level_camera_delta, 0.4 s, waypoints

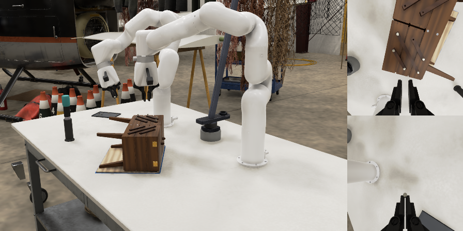R -333 468 2087, 32 91 -25, -95 31 -7, 2. L -126 386 1684, 0 100 0, -97 0 -24, 12. Camera 635, 0 27 96, 100 2 0

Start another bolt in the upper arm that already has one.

R525462416457482498498 L510479524500406500501
